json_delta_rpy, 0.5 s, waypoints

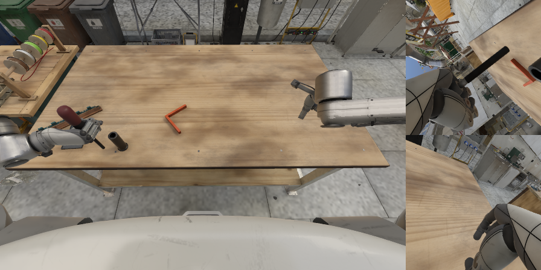R 541 -401 192, 0 0 -100, 71 -70 0, 21, tips 15 25 122, 17 77 123, 7 47 80, -11 44 71. L 478 369 238, 94 -34 -6, 34 93 10, 0, tips 23 -67 113, 22 -45 68, 6 -43 69, -11 -41 63. Base. Head 0 58. Camera 123 1 692, 53 0 -85, 0 -100 0

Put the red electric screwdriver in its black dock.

{"right": {"position": {"x": 0.2, "y": 0.0, "z": -0.1}, "thumb": {"thumb_x": 0.0, "thumb_y": 0.3, "thumb_z": 0.0}, "index": {"index_x": -0.3, "index_y": 0.2, "index_z": -0.2}, "middle": {"middle_x": 0.0, "middle_y": -0.3, "middle_z": -0.6}, "ring": {"ring_x": 0.0, "ring_y": 0.1, "ring_z": 0.2}}, "left": {"position": {"x": 72.0, "y": -2.7, "z": -13.8}, "rotation": {"roll": 0.5, "pitch": 0.6, "yaw": 0.0}, "thumb": {"thumb_x": 1.4, "thumb_y": -4.7, "thumb_z": -2.8}, "index": {"index_x": 0.8, "index_y": -3.0, "index_z": -3.8}, "middle": {"middle_x": 0.0, "middle_y": -5.0, "middle_z": -3.0}, "ring": {"ring_x": -0.9, "ring_y": -6.9, "ring_z": -3.2}}, "base": {"forward": -0.1, "left": -0.2, "turn_left": 0.0}}
